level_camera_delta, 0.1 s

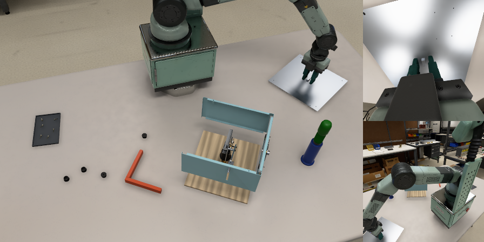R 551 1064 1076, 0 100 0, -70 0 71, 26. Camera 1085, 0 78 62, 100 0 0

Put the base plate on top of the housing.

R500500500500500500474
